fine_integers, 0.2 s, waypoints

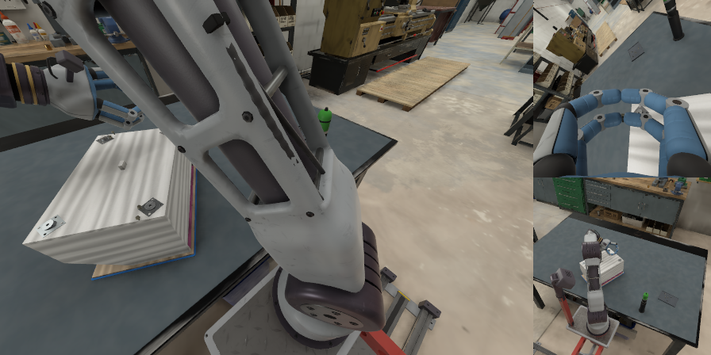R 810 78 255, 8 -89 -44, -76 23 -61, 0, tips 18 -7 130, 18 6 130, -18 9 131, -18 -8 131. Base. Camera 311 138 435, 53 -45 -72, -65 -76 0
80972,7827,25466,10599,-21381,13879,0,1843,-730,12976,1842,597,12997,-1842,937,13091,-1842,-826,13097,0,0,0

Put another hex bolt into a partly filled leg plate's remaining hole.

84013,11368,26274,13317,-18281,14169,0,1843,-602,12911,1842,433,12916,-1842,540,12893,-1842,-433,12899,-1,15,-1
